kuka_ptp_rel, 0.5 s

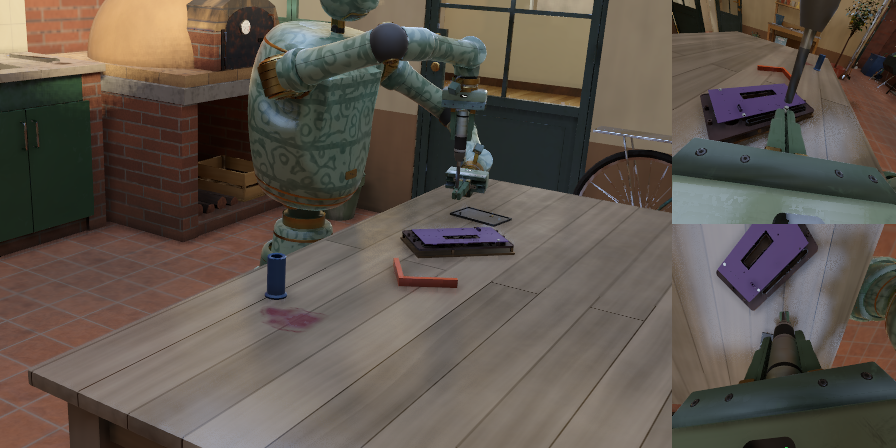R joints 121 3 -103 87 -97 96 -58, 456 45 263, 1 0 -100, -95 -31 -1, 31. L joints 53 50 -77 101 -36 31 -111, 455 58 100, 16 -97 -21, -99 -16 0, 2. Torso joints 281. Base. Camera 1324 -1947 692, -50 81 -30, 84 54 5

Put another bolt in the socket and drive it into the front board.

R: PTP_REL {A1 0.27, A2 -0.07, A3 -0.28, A4 -0.26, A5 0.57, A6 -0.20, A7 -11.33}
R: GRIP(21.3)
L: PTP_REL {A1 1.25, A2 0.27, A3 -0.49, A4 1.06, A5 -0.28, A6 -0.85, A7 1.82}
L: GRIP(0.0)
